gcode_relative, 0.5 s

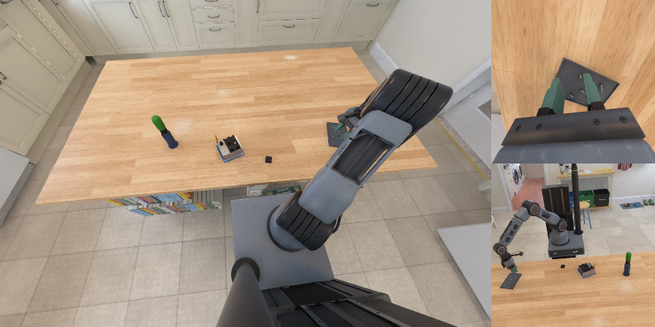R 419 -319 73, 0 25 -97, 93 35 9, 34. Base. Camera 4 159 654, 47 -5 -88, -11 -99 0

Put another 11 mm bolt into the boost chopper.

G91 G1 X-1.3 Y-30.9 Z-20.6 A-4.8 B2.3 C2.5 S33.8
